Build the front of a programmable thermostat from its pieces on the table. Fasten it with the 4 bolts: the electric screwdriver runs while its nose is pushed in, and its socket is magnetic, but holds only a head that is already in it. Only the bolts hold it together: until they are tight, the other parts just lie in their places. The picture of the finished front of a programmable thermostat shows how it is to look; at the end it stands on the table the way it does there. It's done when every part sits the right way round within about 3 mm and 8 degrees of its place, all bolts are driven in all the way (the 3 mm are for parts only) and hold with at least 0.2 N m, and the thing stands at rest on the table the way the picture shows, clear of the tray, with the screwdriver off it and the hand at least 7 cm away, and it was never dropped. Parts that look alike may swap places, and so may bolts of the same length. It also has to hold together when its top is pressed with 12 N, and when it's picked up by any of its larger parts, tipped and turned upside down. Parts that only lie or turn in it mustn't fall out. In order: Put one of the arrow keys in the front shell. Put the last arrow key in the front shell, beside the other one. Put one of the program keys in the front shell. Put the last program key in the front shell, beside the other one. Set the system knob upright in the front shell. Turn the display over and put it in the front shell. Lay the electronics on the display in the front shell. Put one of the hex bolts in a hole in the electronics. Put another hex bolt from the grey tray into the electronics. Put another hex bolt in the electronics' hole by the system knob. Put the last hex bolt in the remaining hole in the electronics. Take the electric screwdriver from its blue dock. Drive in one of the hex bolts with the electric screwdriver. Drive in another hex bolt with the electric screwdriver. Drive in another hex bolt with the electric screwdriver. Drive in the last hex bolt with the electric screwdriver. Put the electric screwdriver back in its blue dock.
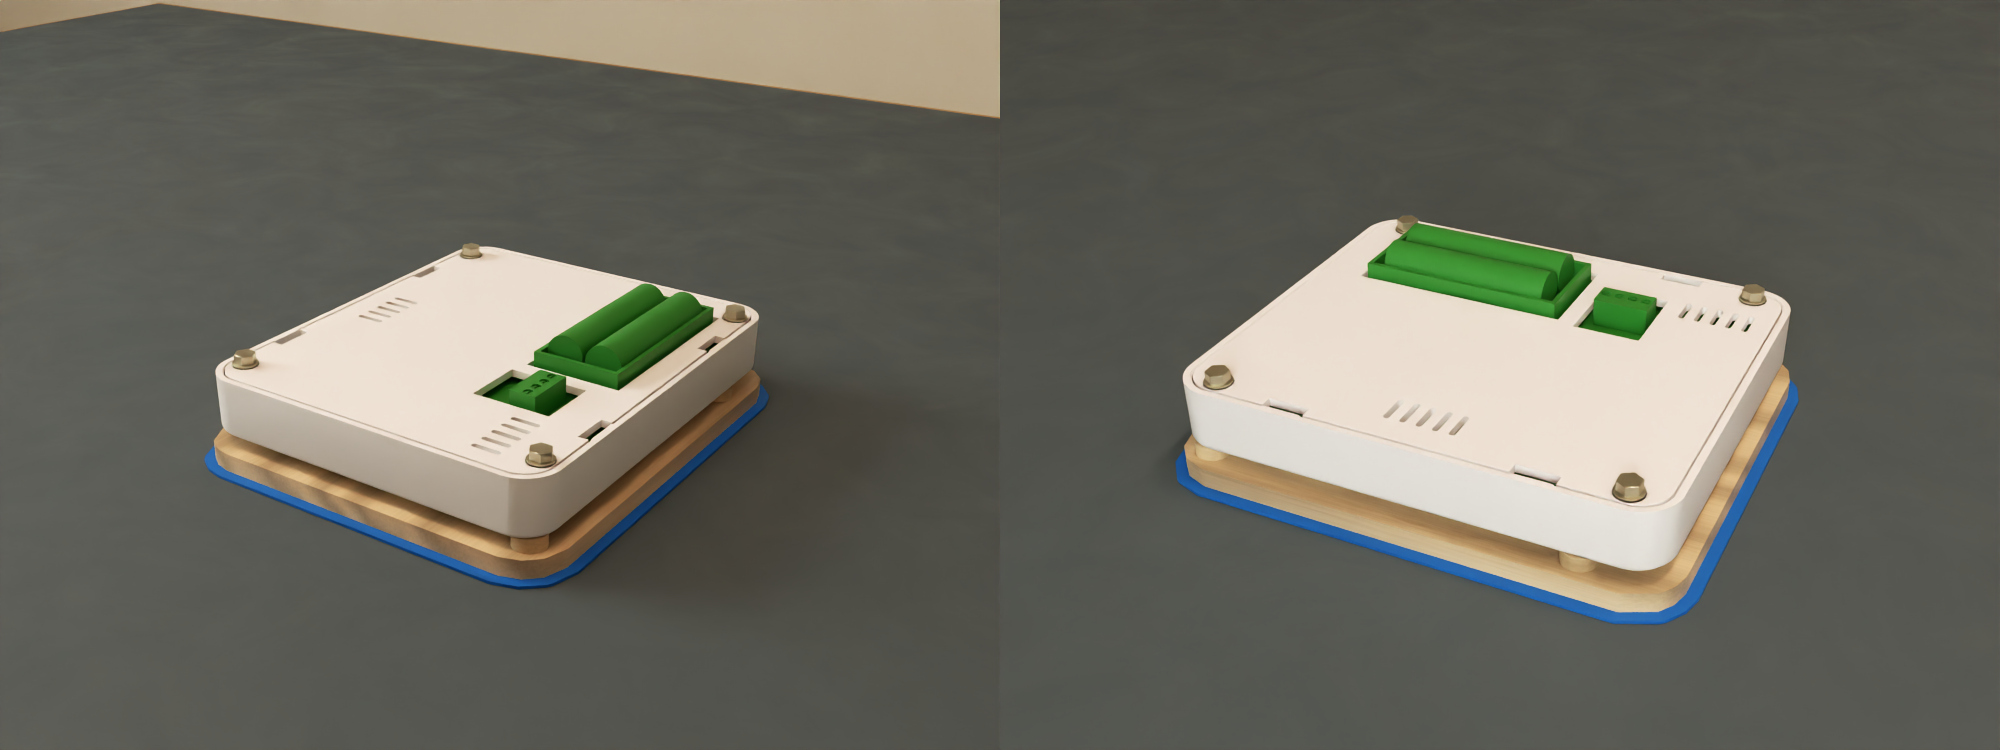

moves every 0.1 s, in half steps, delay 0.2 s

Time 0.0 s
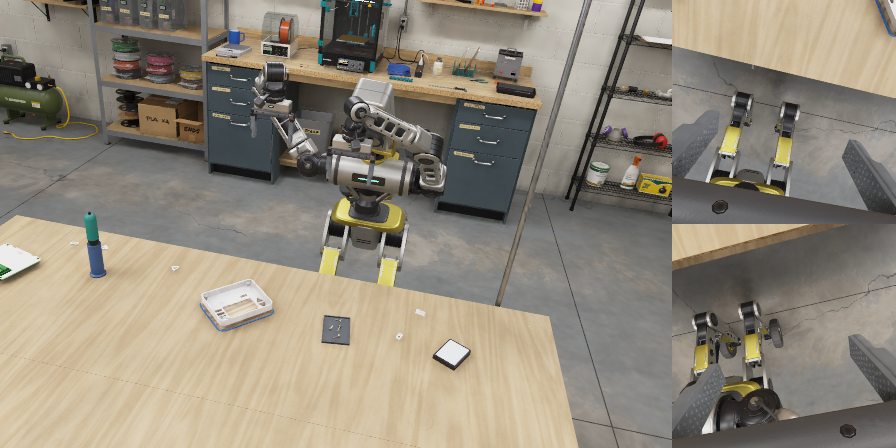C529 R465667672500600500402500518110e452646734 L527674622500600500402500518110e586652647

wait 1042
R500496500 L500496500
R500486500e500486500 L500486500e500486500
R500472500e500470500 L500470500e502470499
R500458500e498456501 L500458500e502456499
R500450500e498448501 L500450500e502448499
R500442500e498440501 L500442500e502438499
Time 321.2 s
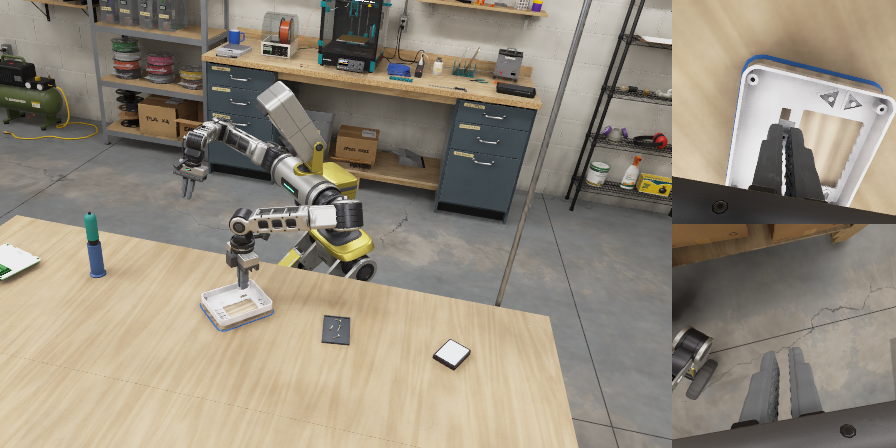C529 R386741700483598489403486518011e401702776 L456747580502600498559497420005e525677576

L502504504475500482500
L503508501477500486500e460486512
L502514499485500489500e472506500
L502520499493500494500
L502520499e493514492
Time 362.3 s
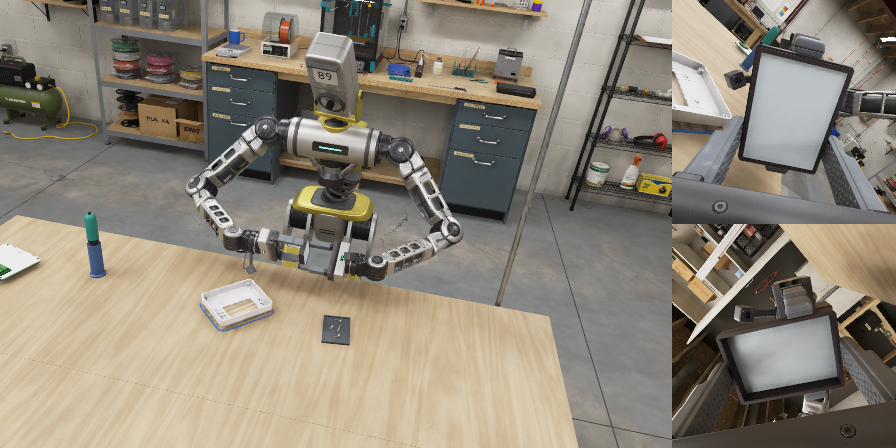C529 R499721594598500482509587549093e408714666 L498726597402501518515450585068e610716630

L501500502500500500514
L500502500500502500505
R501500502
hold
L500498500500498500504
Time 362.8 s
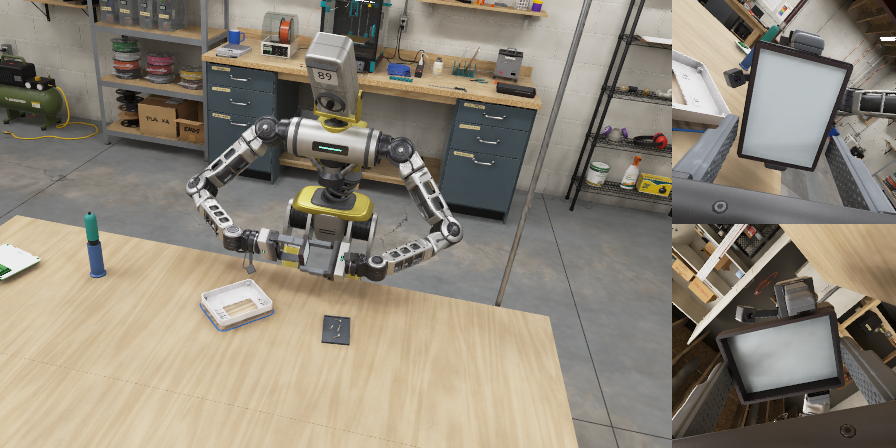C529 R499721594598500481509587549093e408714666 L498726597402500519516450585074e610716630

hold
L502500499500500500500
R498500501 L509502496
L521500494
R494500500499500503500 L536498494498498496500e520498518
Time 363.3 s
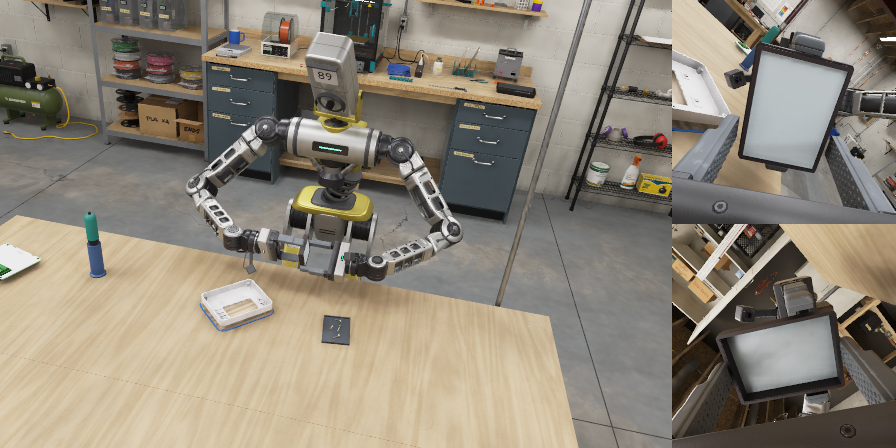C529 R499721594598500481509587549093e408714666 L500726596402500518515450585078e610716630

R490502502501500508500 L553494492498498490500
R486504503504500520500 L564488487495496478500
R484508502507500534500 L573480483493494466500
R486512503509498548500 L578470486491490452500
R490514502512498562500 L583462486489488440500
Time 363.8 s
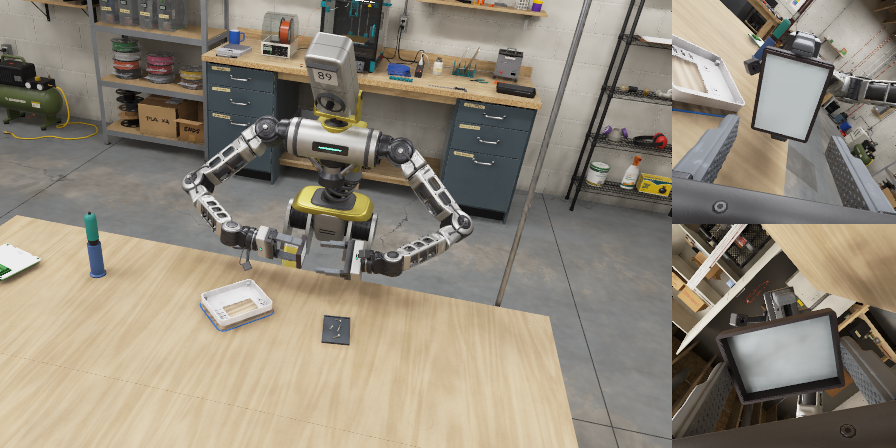C529 R496723595596519482493585552093e403708665 L516723593403520514502452587078e621706633

R492516501513500570500 L587456486486486432500
R490516502514500572500 L591456485487486430500
R488514503514500572500 L595458483489484429500
R485514500515502574500 L598458482489484429500
R483512500515502574500 L600454481487484430500
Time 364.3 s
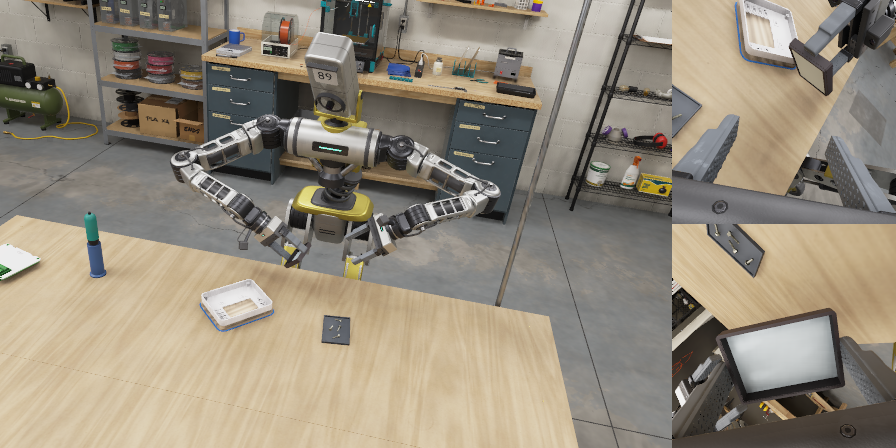C529 R493727595566575489445558560093e401685649 L540711589433574496465473590078e634679634

R481510501512502573500e562434419 L600448481487486430500
R481506501512500566500 L595448485489486435500e485470469
R484502502511500560500 L585454487492488443500
R488500503508500546500 L563464492493492455500
R494502502506500530500 L542478496496494469500
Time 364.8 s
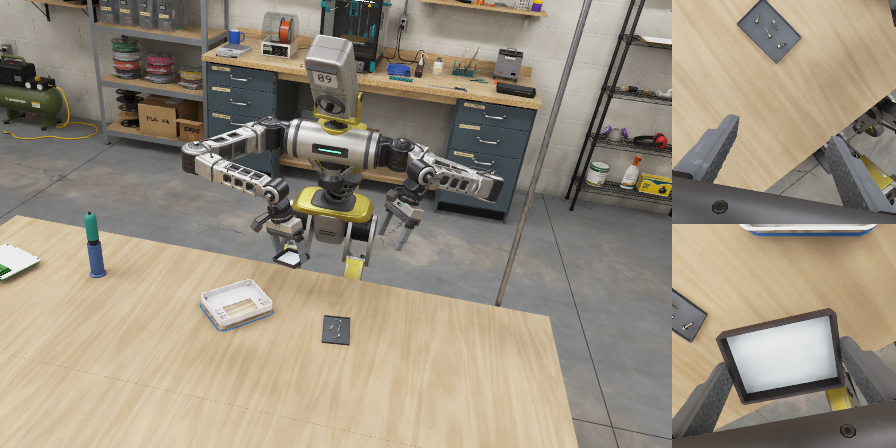C529 R489728596515599498425513564093e417669630 L563699585480596481448506585078e632671630

R496500502504500516500 L522488500499498481500
hold
R500500500 L500500500501500497500
R502500499500500500500
hold
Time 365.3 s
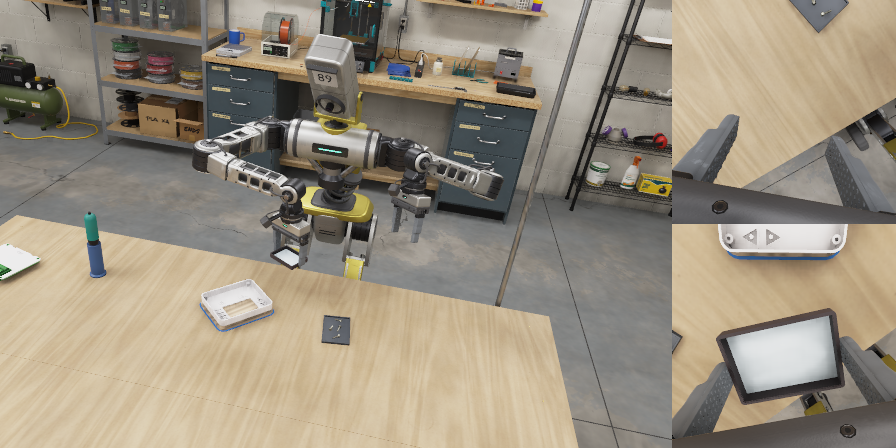C529 R488728596500600500424500565093e423666626 L569696585496598479448516584078e631669627

hold
B500500501
R502500499 L503500501 B500500505
R507500497500498500500 L509500505500498500500 B500500512
R516500496500496500500 L516500508500496500500 B500500519
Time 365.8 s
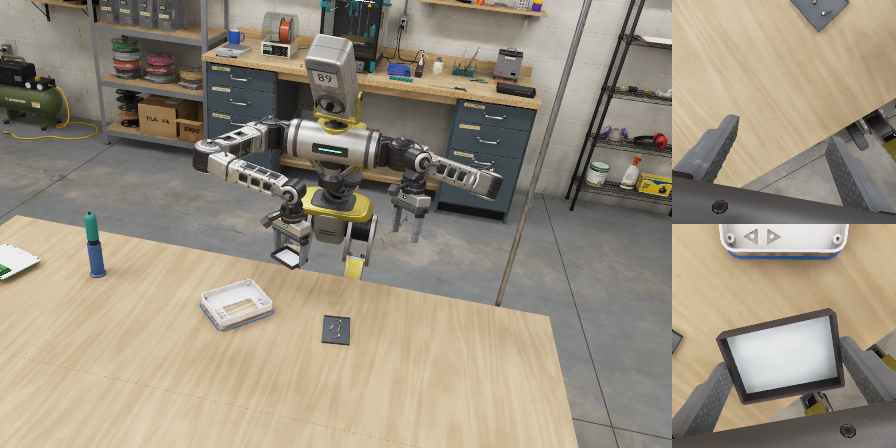C529 R489729596500600500423500564093e423666625 L569696585496598479447516583078e631669627

R520500496500494500500 L522500511500494500500 B500500526
R522500495500494500500 L522500513500494500500 B501500533
R522500495500494500500 L523500514500494500500 B501500540
R523500497500494500500 L523502514500494500500 B501500546
R521500498500494500500 L521500515500494500500 B501500552
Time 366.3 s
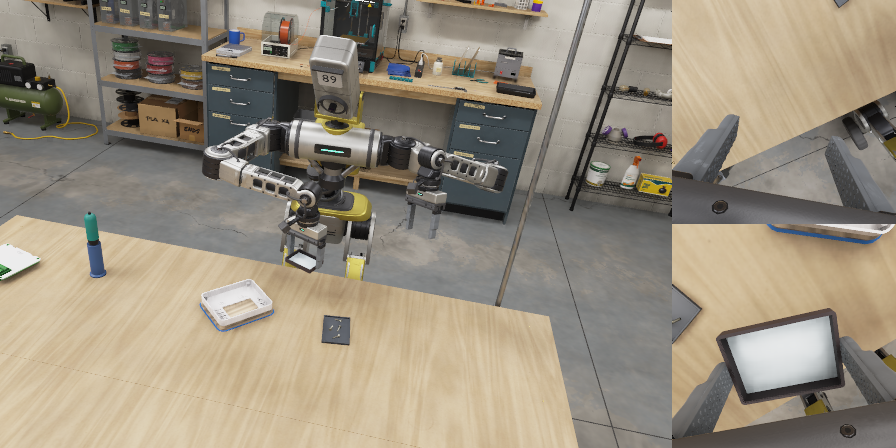C529 R504729592500600501415500552093e435667614 L585696594500598479435516574078e640669645

R519500499500494500500 L519500516500494500500 B501500557
R520500501500494500500 L517500515500494500500 B501500563
R520500501498494501500 L515500516500494500500 B501500568
R518500501497494499500 L515500516 B501500572
R514500503499496498500 L512500514500496500500 B501500575
